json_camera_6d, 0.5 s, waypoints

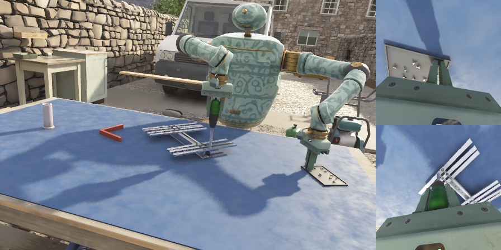R 100 -41 1055, -9 95 31, -100 -9 1, 34. L 470 159 1070, -9 95 31, -21 -32 92, 6. Base. Camera 457, 9 -95 -31
{"right": {"position": [0.100, -0.041, 1.055], "rotation": [-0.036, 0.305, -0.952, -0.995, -0.095, 0.008], "gripper": 0.034}, "left": {"position": [0.470, 0.159, 1.070], "rotation": [-0.973, -0.017, -0.231, -0.213, -0.321, 0.923], "gripper": 0.006}, "base": [0.000, 0.000, 0.000]}

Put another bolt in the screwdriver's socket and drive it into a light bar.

{"right": {"position": [0.099, -0.038, 1.056], "rotation": [-0.036, 0.304, -0.952, -0.995, -0.096, 0.007], "gripper": 0.024}, "left": {"position": [0.469, 0.161, 1.070], "rotation": [-0.972, -0.016, -0.232, -0.215, -0.320, 0.922], "gripper": 0.021}, "base": [0.000, 0.001, -0.001]}
